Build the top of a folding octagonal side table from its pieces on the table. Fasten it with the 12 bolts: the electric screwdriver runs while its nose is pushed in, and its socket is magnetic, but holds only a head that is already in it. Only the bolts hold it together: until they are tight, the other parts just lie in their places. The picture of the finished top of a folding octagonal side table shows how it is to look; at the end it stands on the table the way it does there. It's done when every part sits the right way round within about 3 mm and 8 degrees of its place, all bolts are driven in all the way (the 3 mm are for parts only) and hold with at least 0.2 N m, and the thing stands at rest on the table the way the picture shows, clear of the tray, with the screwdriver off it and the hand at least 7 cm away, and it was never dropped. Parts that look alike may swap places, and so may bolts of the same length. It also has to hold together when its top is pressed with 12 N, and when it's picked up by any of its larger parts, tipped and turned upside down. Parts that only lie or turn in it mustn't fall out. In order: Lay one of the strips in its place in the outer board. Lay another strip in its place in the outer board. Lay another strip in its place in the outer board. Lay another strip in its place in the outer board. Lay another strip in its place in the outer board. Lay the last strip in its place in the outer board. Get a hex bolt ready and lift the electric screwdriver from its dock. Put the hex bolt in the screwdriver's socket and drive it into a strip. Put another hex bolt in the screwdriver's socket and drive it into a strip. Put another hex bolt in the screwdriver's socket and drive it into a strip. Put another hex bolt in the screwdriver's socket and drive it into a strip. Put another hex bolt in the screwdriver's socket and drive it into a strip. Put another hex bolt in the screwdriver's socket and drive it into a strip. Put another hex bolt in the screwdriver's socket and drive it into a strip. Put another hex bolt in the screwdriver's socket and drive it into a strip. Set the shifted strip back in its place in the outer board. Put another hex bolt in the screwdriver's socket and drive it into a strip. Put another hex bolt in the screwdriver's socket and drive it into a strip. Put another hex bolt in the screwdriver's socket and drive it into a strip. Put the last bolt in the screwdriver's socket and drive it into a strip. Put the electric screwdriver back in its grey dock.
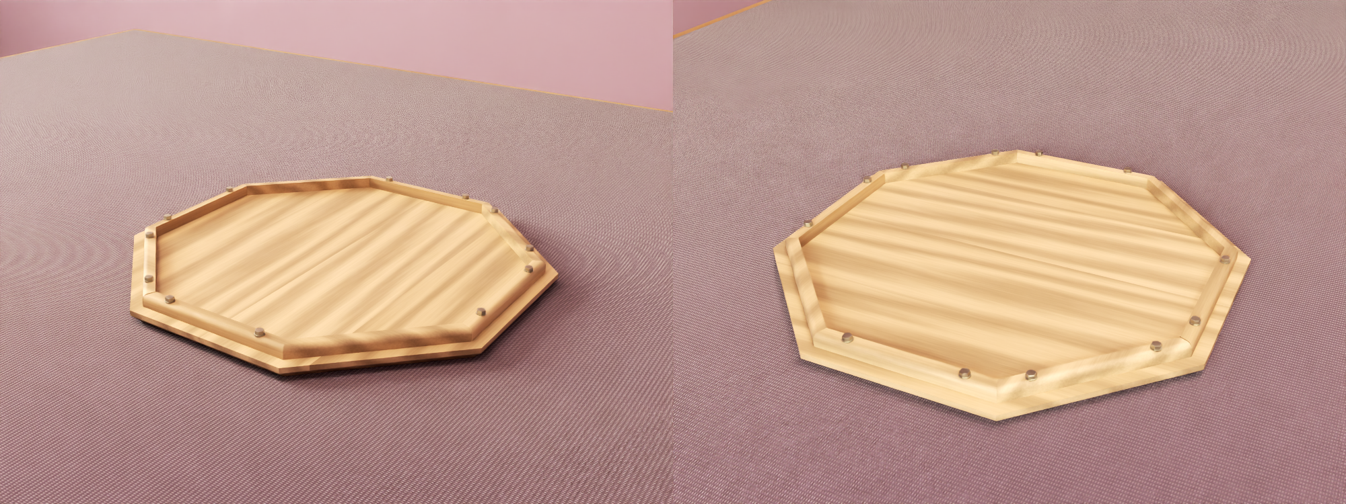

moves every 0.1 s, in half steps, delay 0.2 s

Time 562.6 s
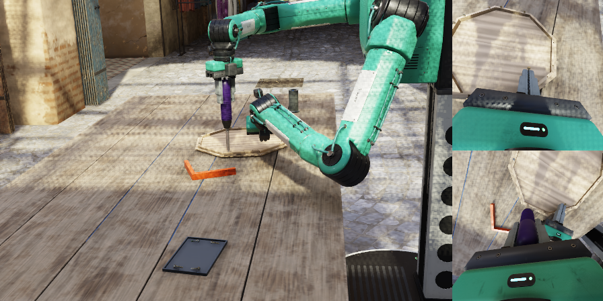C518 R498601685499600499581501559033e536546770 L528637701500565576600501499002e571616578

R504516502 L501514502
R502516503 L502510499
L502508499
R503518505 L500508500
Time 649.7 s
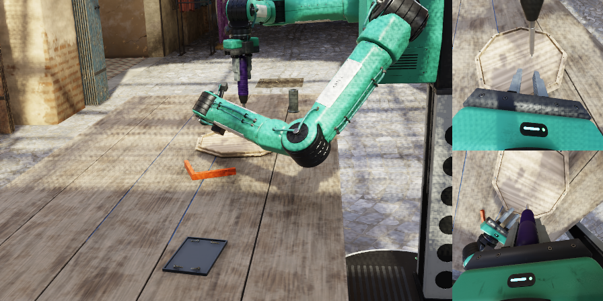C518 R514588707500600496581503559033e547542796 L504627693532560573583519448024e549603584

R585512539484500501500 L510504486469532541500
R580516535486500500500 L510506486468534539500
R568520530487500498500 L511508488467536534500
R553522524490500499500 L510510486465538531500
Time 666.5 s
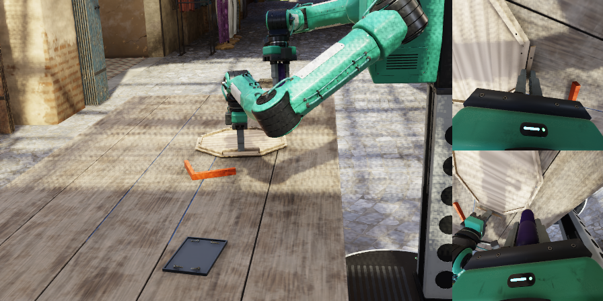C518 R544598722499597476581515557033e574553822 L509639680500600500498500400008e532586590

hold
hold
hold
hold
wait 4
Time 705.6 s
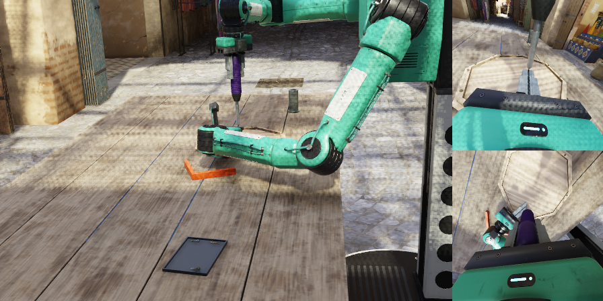C518 R507586704500600499580500560033e543541789 L507628704540513591592500460002e560616598

R502514499
hold
R503502501
R501494502
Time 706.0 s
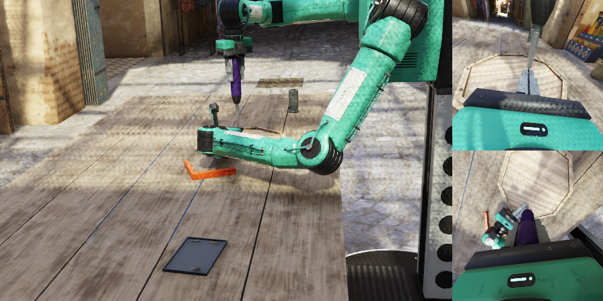C518 R507588704499600500580500560033e543542789 L507629704540513591591500460002e560616598

hold
R502498499
hold
hold
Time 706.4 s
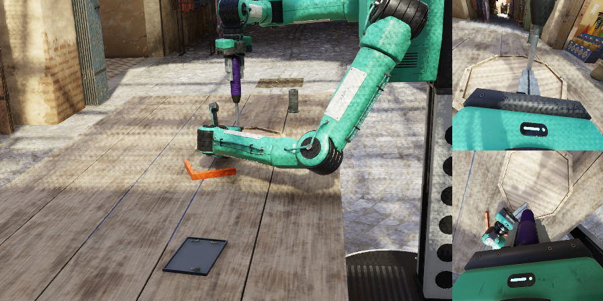C518 R507587704500600500580500559033e543542789 L507628704540513591592500460002e560616598

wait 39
L502498499500500500514
hold
hold
hold
L502496496
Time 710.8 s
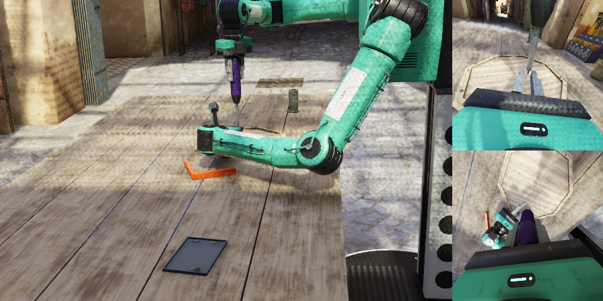C518 R507587704500600500580500559033e543542789 L507628704540513591592500460016e560616598

L499492487
L491490470
L484490451496500500500
R507496500 L480490430488498500500
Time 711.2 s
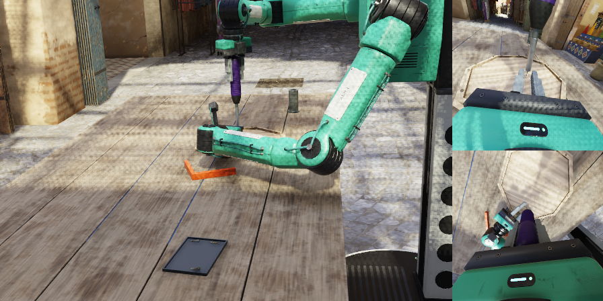C518 R507587704500600500580500559033e543542789 L507627702540513591592500460016e560616596

R515496502498500501500 L483492412483498499500e489476434
R528498504498500504500 L487494400478498499500
R544502506494500506500 L489498396474498500500
R562504509493500507500 L492498397472498501500
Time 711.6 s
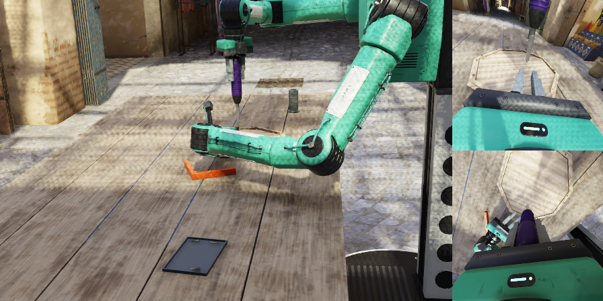C518 R508587704500600499580500560033e544543790 L503626689539519590592497461016e559612587

R577506514492500510500e531510547 L493500398471496499500
R588506513490500511500 L491500398471496499500
R597510513489500512500 L492502397471496499500
R595514512489500509500 L495504397471494499494
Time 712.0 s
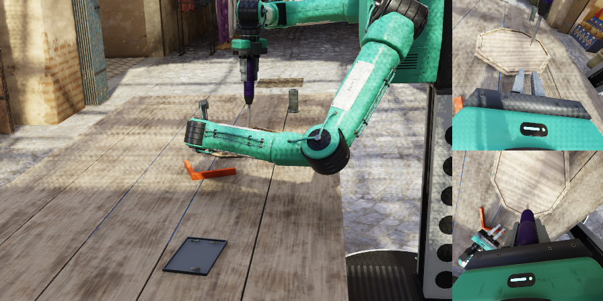C518 R520589706494600494580508559033e549545798 L500626666537537585593489465016e560604570

R585516511491500508500 L498504398468492498500
R569520509493500507500 L500504398467490497500
R554522507493500504500 L502504397468488494500
R536518506497500502500 L499504397468484494500
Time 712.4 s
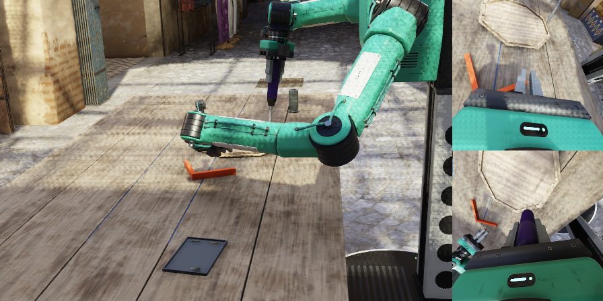C518 R539592708485598486579520558033e557549807 L499627643533555576594480473009e563594556

R519514505 L498502398467482492500
R509508504 L496502399467478492500
R504502502498500501500 L495502397467476492500
L497502396466472491500
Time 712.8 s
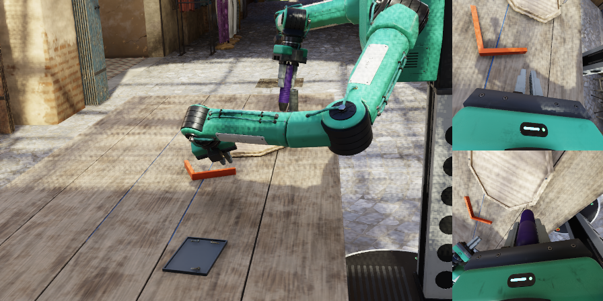C518 R547597709483597484579523557033e561554811 L499628618528573563595470493009e569581543

L495500397466470491500
L496500394466466491500
L497498393466462491500
L498500395464458492500
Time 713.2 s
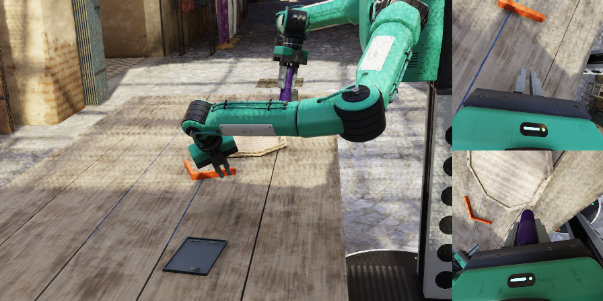C518 R548598710483597483578524557033e561554811 L497629595521585548591465522009e574571535

L497502401465454493500
L495504402468452494500
L492504399469450496500
L491504398469450500500
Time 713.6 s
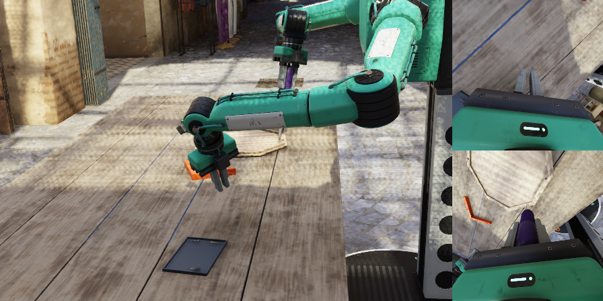C518 R548598710483597483578524557033e561554811 L496630572514594531575470558009e578563530

L495506397471450502500
L498512402472450504500
L499518407474454504500
L496518432482466504500e506514499
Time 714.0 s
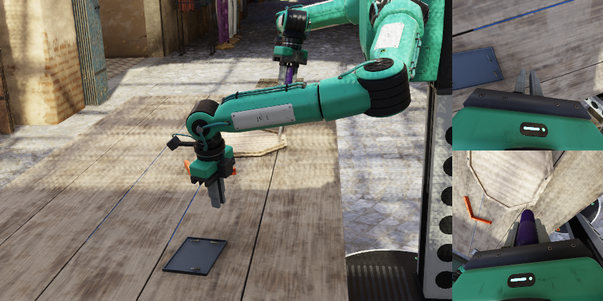C518 R548598710483597483578524557033e561554811 L494632549506599513546485587009e582558527

Re496494500 L495516461489480505500e511556510
L501516478493488504500e515584521
L508516479494490501500e516580525
L508516486496492500500e508562524
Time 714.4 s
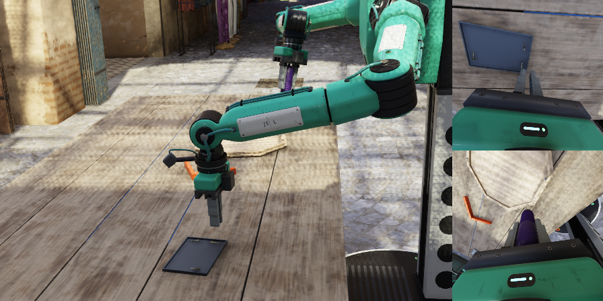C518 R547598710483597483578524557033e561553811 L493636536501600503526497597009e585567528

L502516496
L501510502e497522511
L501502502498500501500
hold
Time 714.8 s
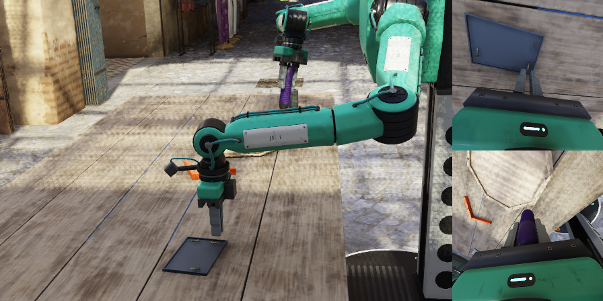C518 R548598710483597483578524557033e561553811 L494640533500600501521499598009e587575531

hold
hold
hold
hold
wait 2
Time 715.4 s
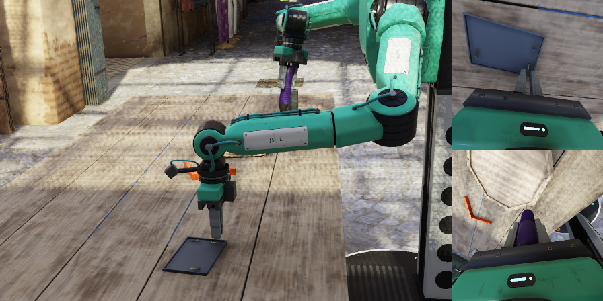C518 R548598710483597483578524557033e561553811 L494640533500600500521500598009e587576532

hold
hold
hold
hold
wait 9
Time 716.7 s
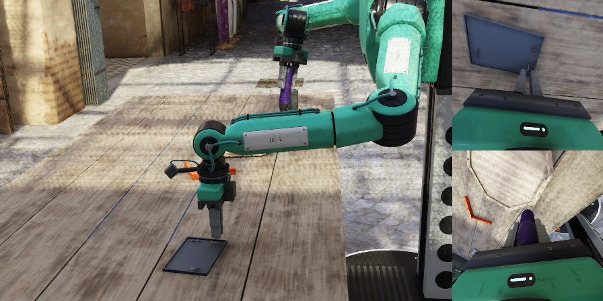C518 R548598710483597483578524557033e561553811 L494640533500600500521500598009e587576532

hold
hold
hold
hold
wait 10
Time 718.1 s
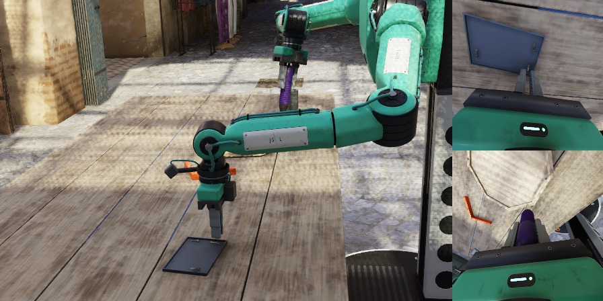C518 R548598710483597483578524557033e561553811 L494640533500600500521500598009e587576532

hold
hold
hold
hold
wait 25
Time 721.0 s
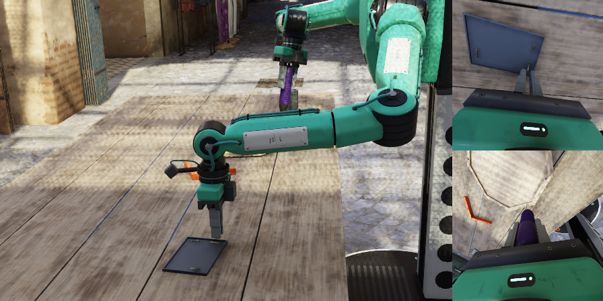C518 R548598710483597483578524557033e561553811 L494640533500600500521500598009e587576532

hold
hold
hold
hold
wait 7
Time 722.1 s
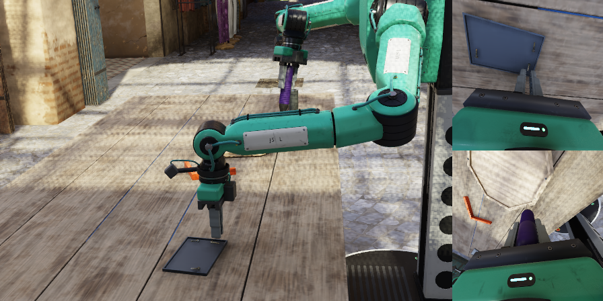C518 R548598710483597483578524557033e561553811 L494640533500600500521500598009e587576532

hold
hold
hold
hold
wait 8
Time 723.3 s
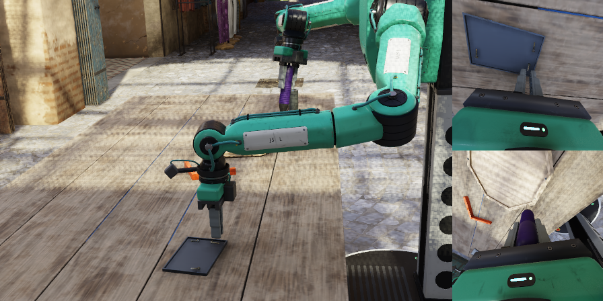C518 R548598710483597483578524557033e561553811 L494640533500600500521500598009e587576532

hold
hold
hold
hold
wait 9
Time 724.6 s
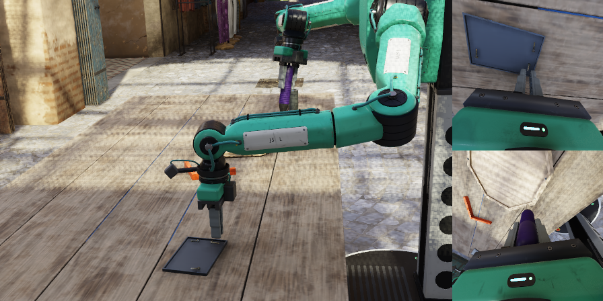C518 R548598710483597483578524557033e561553811 L494640533500600500521500598009e587576532

hold
hold
hold
hold
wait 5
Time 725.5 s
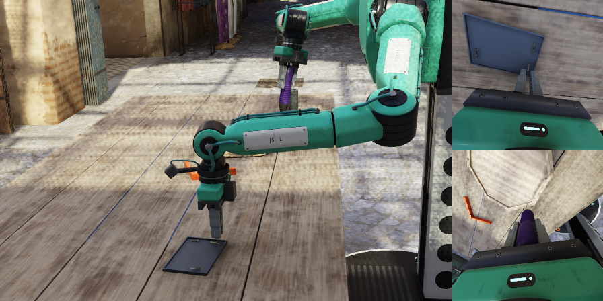C518 R548598710483597483578524557033e561553811 L494640533500600500521500598009e587576532

hold
hold
hold
hold
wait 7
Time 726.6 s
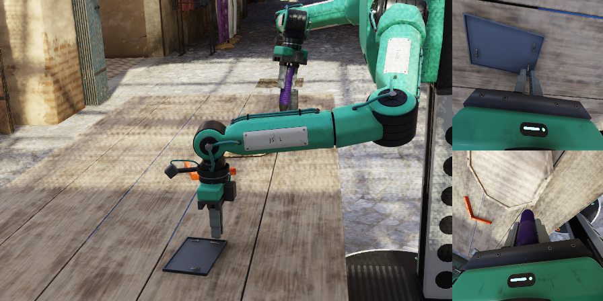C518 R548598710483597483578524557033e561553811 L494640533500600500521500598009e587576532

hold
hold
hold
hold
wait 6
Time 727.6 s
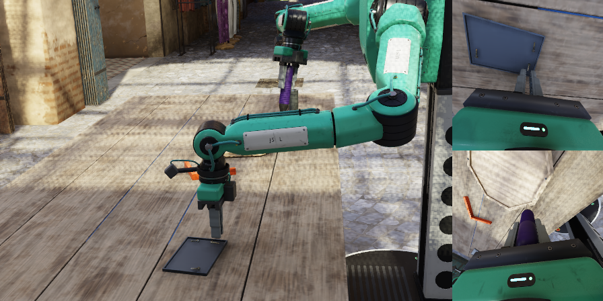C518 R548598710483597483578524557033e561553811 L494640533500600500521500598009e587576532

hold
R500500500 L504500502500502500500
R500504496 L504506502
R500508496 L504510502500502500500
R501508497 L504512500
R503506501 L503510501
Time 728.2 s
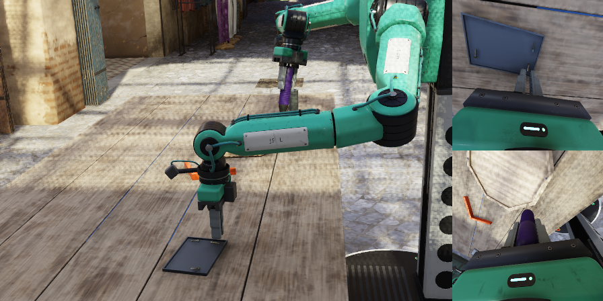C518 R547599709483597483578524557033e560554810 L494641534500600500522500598009e587577532

R504504502 L503508501
L502504499
R505500504 L502504499
R505502504 L499502498
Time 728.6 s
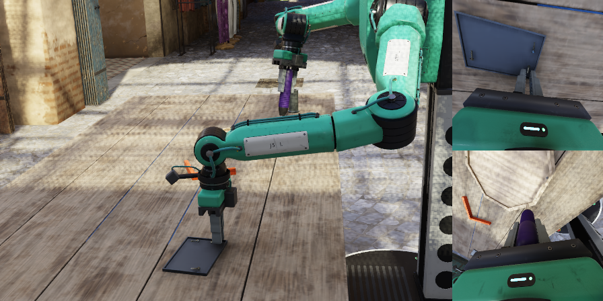C518 R547600709483597483578524557033e561555810 L494644533500600500523500597009e587578533

R507502503 L499500498
R507502503 L500500496
L499500494
R498502497506500494500
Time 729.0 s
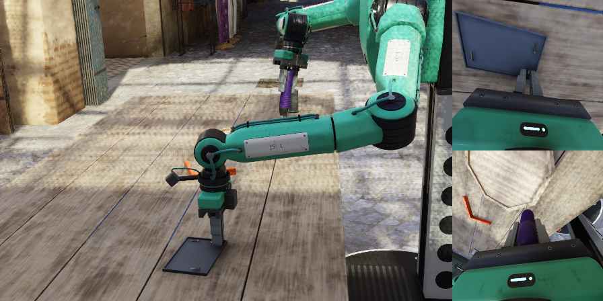C518 R548601709482597482578525557033e561555811 L494645533500600500523500597010e586578533

R491500489510500489500 L500502500
R484498486511500488500 L503502501
R486496485511500488500 L503502501
R491494489509500492500
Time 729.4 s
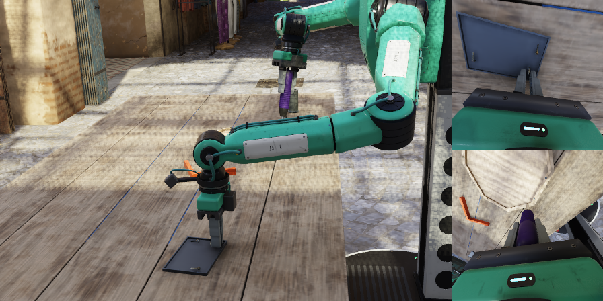C518 R547601708485598485579520558033e558555808 L493645532500600500523500597009e586579533

hold
hold
hold
hold
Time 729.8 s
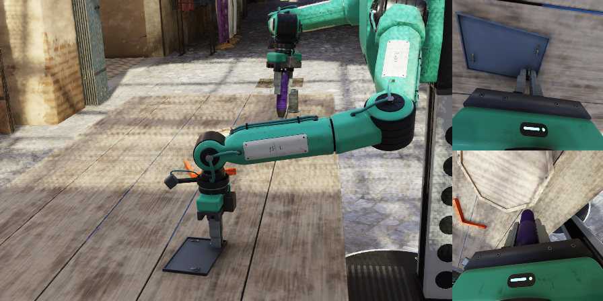C518 R544601705491599492580512559033e553553802 L493646532500600500523500597009e586579533

hold
hold
hold
hold
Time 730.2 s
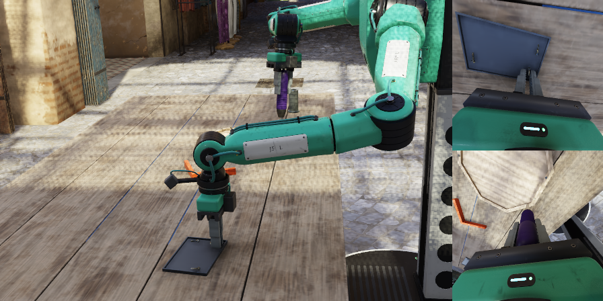C518 R544601705491599492580512559033e553554802 L493646532500600500523500597009e586579533

hold
hold
hold
hold
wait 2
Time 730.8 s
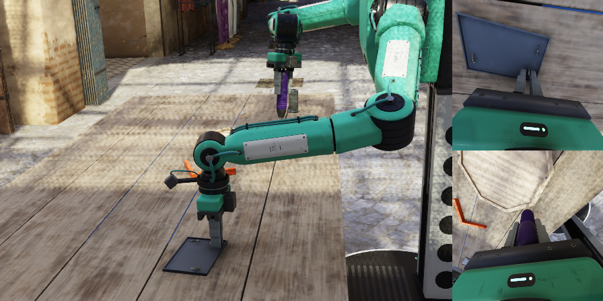C518 R544601705491599492580512559033e553553802 L493646532500600500523500597009e586579533

hold
hold
hold
hold
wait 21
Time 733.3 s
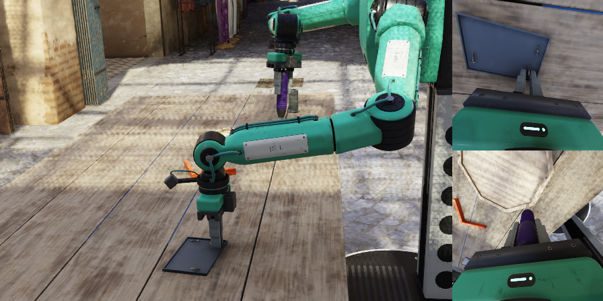C518 R544601705491599491580512559033e553553802 L493646532500600500523500597009e586579533

hold
hold
hold
hold
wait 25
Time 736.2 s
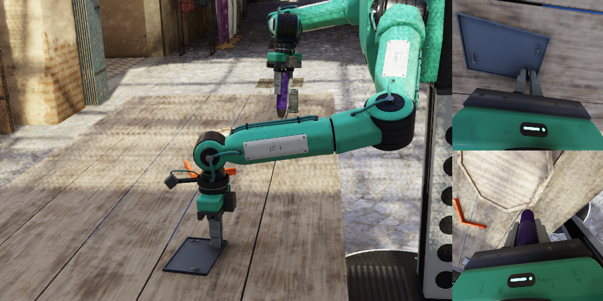C518 R544601705491599491580512559033e553553802 L493646532500600500523500597009e586579533

hold
hold
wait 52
R501496502502500499500 L503500501500500500491
R494496494506500494500
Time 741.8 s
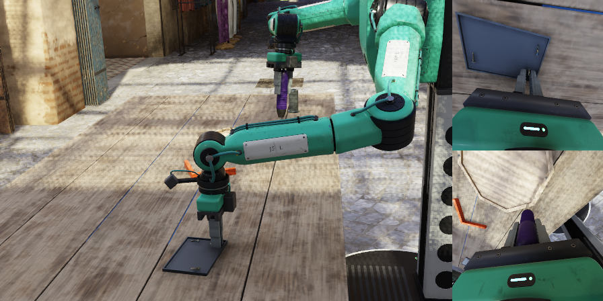C518 R544601705491599491580512559033e553553802 L493646532500600500523500597009e586579533

R486496485510500489500 L504500502
R485498483511500488500
R487500487509500492500 L504498502
R493504493504500495500 L504490502
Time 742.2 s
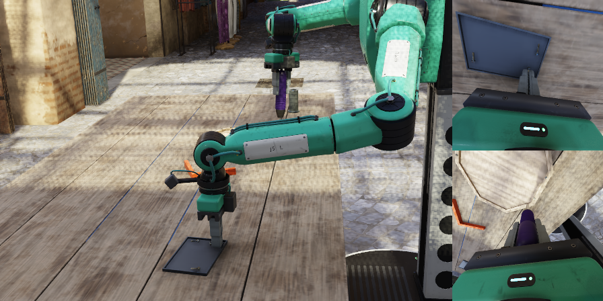C518 R542601704496600495580506559033e550553798 L493646532500600500523500597001e586579533

R496506498 L503480505
R501506502500500500500 L503466524502508499500
R501510502 L506458548504516495500
L510464574507526493500
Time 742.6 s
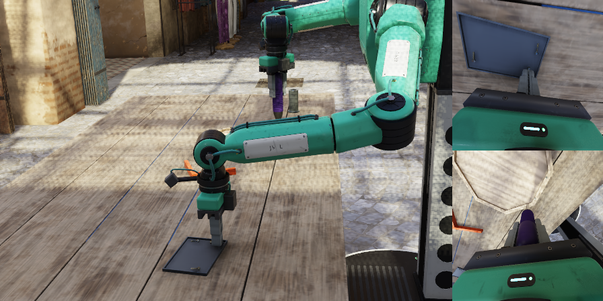C518 R540602701500600500581500559033e547553794 L494644532500600500523500597001e586578533

R503506501 L514476595511534491500
L514484606513538490500
L512488610514538492500
L510492611515538490500
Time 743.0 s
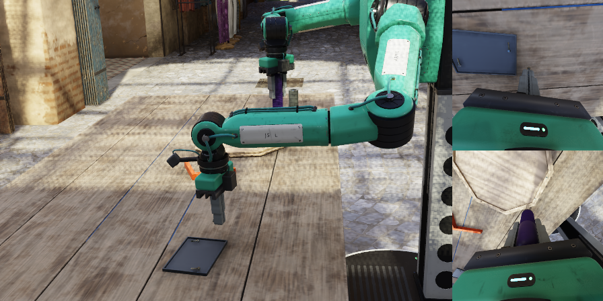C518 R540602701500600500581499559033e547553794 L496637550506600506543492590001e584579534

R504506502 L511494609516538492500
L514496609517538494500
L515496608517538494500e468528532
R502504503 L514498609517538494500
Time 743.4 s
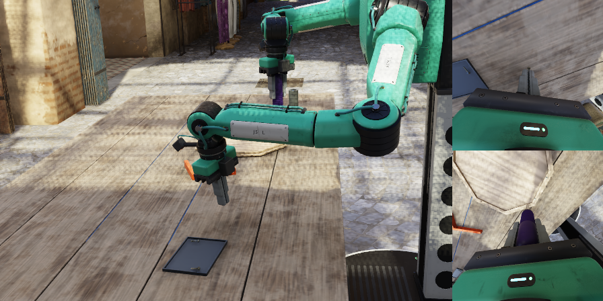C518 R540603701500600500581500559033e547553794 L497636571514598513564481575002e579584538

L509498610518536496500
R501506502 L508498611521536496500
L507496606522536498500e458520543
R503506501 L508494608521536499500e457508536
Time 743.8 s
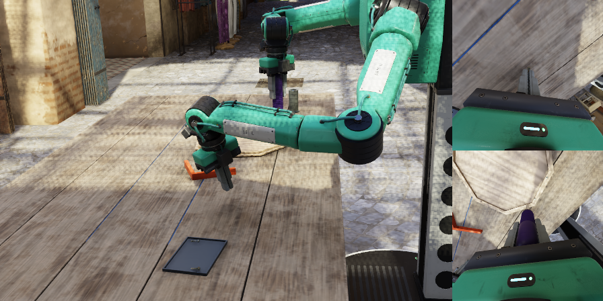C518 R540603702500600500581500559033e548553794 L500636597524595521582469547002e570592549

L511492609521536499500
L511494613523536500500e457514548
R502506503 L511496613523534500500e457506545
L513494608524532501500
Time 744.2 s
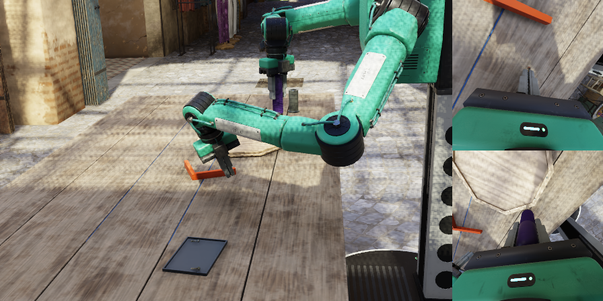C518 R540603701500600500581500559033e547553794 L501635621532590528591462517002e561595558

L514492602527532502500
R503506501 L515490604527532502500
L514490609525532503500
L513490612526532505500
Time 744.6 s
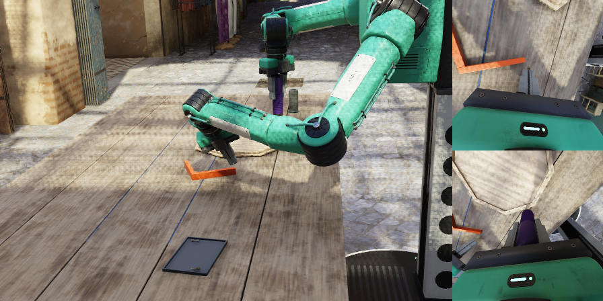C518 R540603702500600500581500559033e548553794 L503634641539585535592462490002e556598566

R504506502 L514492609528530504500
L514494606529530505500
L514498602529528505500
L512502603529528505500
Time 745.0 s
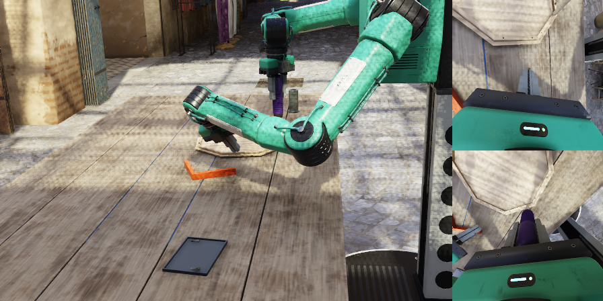C518 R540603702500600500581500559033e548554794 L506633668547578542586471458002e549604585

L509506602530528507500
R503506501 L508508601529526508500
R502506499 L509512591526522507500
R502506499 L509520572522516505500
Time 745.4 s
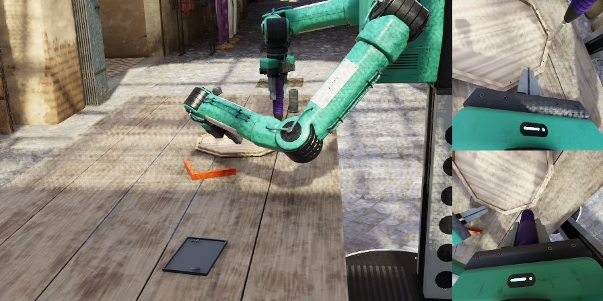C518 R540603702500600500581500559033e548554794 L508634690553570548575487436002e545607602

L506526551517510504500
R503506501 L502524527509506504500
R503508501 L500520512
L500516500
